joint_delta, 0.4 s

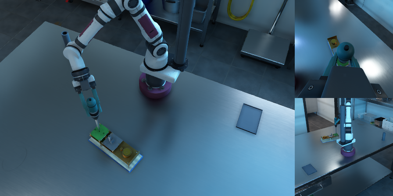R joints 37 17 112 29 69 -135, 385 -93 228, 42 49 -76, 76 -65 0, 36. Camera 804 348 1128, -52 -25 -82, -44 90 0

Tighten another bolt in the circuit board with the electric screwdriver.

R549478528472531457464
